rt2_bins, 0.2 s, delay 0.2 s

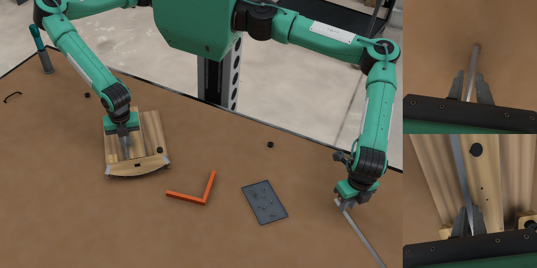R 576 -16 61, 0 0 -100, -65 76 0, 10. L 459 720 41, 0 0 -100, -74 68 0, 22. Base. Camera 1224 630 1034, -60 -33 -73, -47 88 0

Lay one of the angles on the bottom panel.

0 128 128 128 128 128 129 215 128 128 128 128 128 128 205 128 128 128
